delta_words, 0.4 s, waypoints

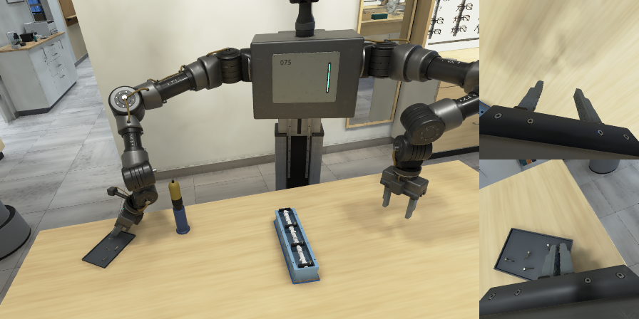R -474 721 793, -64 76 -1, -2 -1 100, 6. L 434 628 728, 0 100 0, 60 0 -80, 60. Base. Camera 744, -3 51 86, 100 7 0

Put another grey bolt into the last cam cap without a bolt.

R right 3 up 96 near 46 tipaway 1 tipright 11 close 6 L right 0
